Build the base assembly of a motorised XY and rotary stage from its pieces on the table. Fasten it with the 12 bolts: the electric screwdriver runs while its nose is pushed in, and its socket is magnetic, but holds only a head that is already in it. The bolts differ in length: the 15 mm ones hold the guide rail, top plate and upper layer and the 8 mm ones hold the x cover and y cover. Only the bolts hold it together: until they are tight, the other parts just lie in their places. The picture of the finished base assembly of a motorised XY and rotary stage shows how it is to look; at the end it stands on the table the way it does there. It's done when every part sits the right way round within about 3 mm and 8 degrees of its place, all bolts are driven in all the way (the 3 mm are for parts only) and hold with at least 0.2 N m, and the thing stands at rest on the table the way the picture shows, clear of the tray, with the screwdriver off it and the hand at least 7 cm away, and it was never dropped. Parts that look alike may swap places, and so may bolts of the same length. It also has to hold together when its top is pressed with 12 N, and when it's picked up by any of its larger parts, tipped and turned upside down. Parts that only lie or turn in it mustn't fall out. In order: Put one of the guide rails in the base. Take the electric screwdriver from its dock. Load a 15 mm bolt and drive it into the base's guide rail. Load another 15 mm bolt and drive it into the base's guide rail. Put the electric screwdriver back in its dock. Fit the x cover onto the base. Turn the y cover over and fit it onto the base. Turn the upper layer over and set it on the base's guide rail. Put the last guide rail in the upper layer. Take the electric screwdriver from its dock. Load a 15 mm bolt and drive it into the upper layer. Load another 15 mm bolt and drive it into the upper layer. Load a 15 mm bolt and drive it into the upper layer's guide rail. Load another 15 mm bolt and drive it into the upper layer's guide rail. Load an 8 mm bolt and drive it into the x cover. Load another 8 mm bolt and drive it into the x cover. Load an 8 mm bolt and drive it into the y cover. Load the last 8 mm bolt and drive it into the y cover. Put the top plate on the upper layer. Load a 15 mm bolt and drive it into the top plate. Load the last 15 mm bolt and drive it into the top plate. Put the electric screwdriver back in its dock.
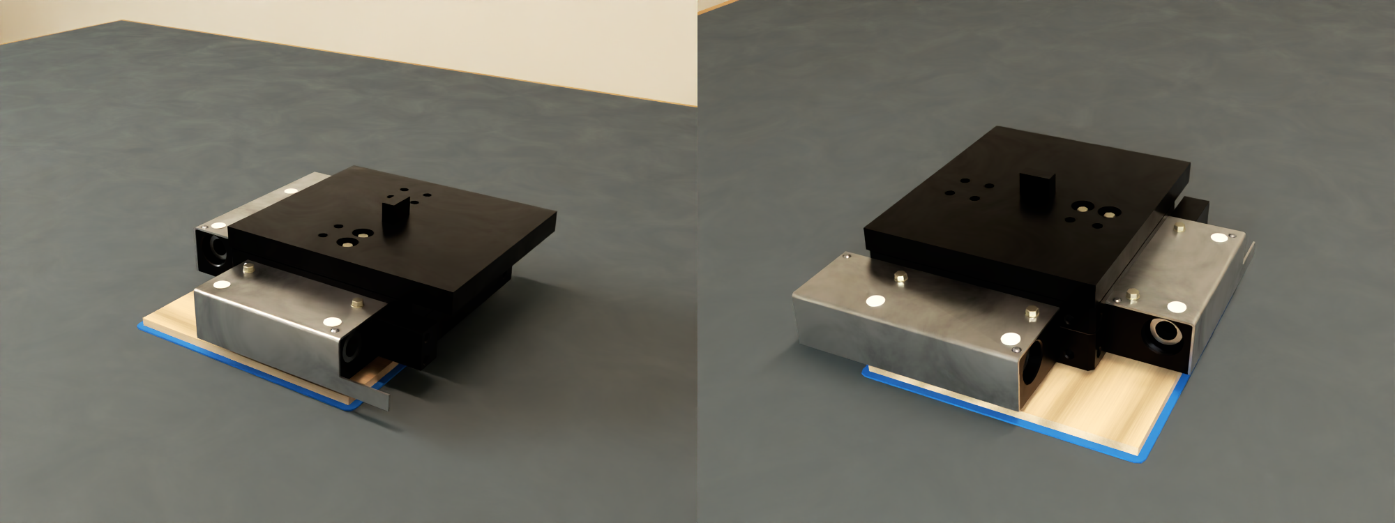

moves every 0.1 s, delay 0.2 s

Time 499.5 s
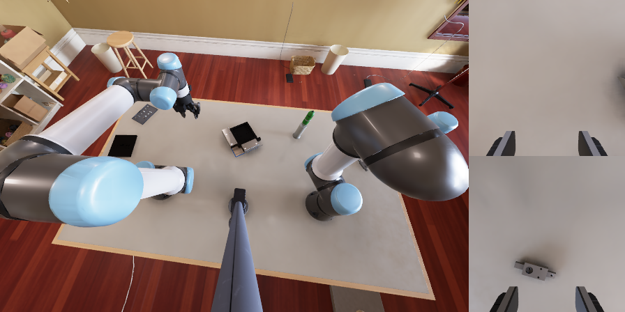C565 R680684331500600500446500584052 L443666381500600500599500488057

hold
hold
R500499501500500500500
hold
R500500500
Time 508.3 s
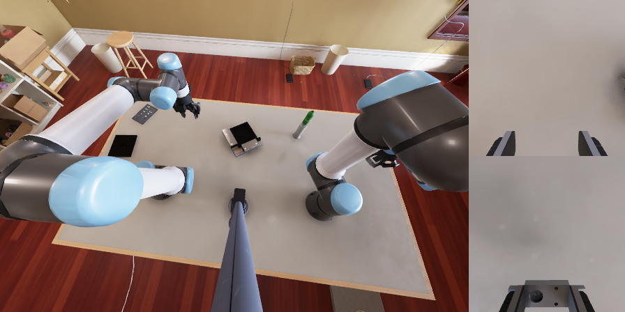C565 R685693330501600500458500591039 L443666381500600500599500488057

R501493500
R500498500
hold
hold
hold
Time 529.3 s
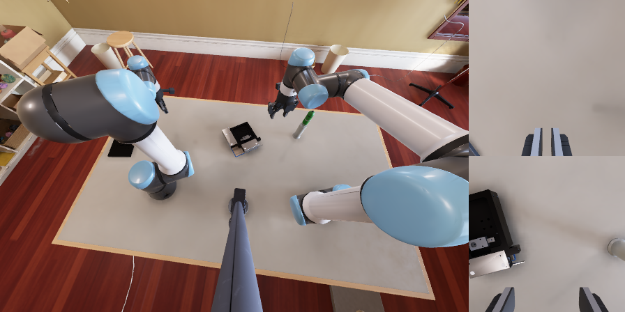C565 R557656375499600501598501518058 L396685407501600500544499410008

R543487505499509499500 L455516526501526501500
R543487505499509499500 L455517526501527501500
R542488505500509499500 L458518525501526501500
R540488506500509499500 L459518524501526501500
R537488506499508499500 L460515522501525501500
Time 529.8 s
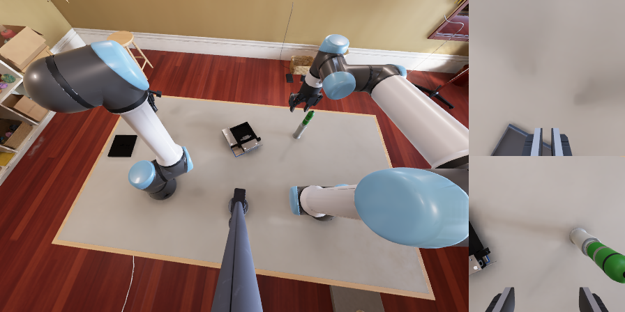C565 R580649378499600500600501502058 L372694421501600500496500400008

R530490505499506499500 L466512518501520500500
R519494503500504499500 L477509512501513500500
R510497502 L487505507501507501500
R504499500500501499500
hold
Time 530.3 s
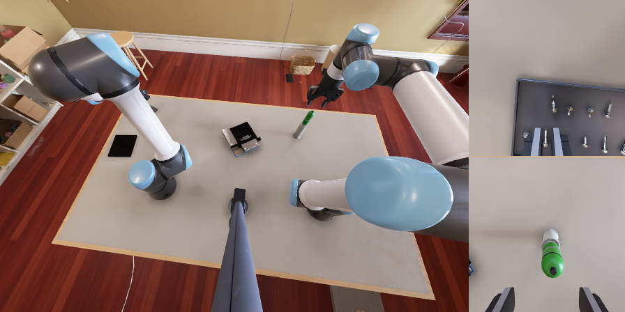C565 R597643380499600500599501489058 L353702431501600500457500410008

hold
hold
hold
hold
hold
hold
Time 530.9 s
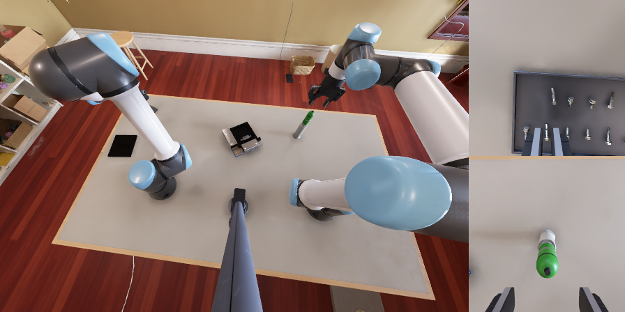C565 R598643380500600500599500488058 L352702432501600500456500410008

R500502501
R500506500
R500513500
R501520501
R501525501
R500526500
R500527500
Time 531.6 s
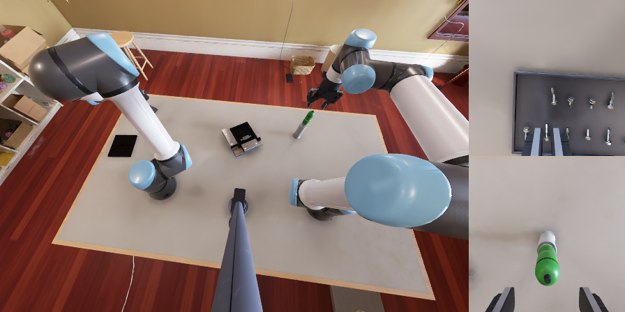C565 R599648381500600500599500488058 L352702432501600500456500410008

R500526501
R500525501
R500521500
R500517499
R500512499
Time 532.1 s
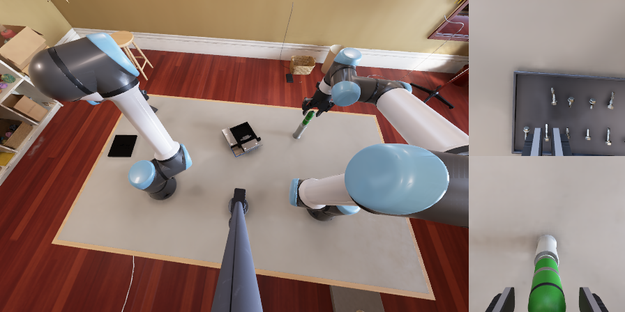C565 R599663381500600500599500488059 L352702432500600500456500410008

R500509500
R500506500
R500505500
R499503500
R499502500
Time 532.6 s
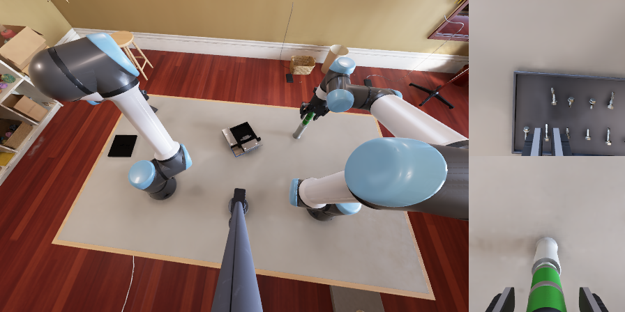C565 R599669381500600500599500488059 L352702432501600500456500410008

hold
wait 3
R500501500500500500460
R500501500500500500460
R500501500500500500460
R500502499500500500469
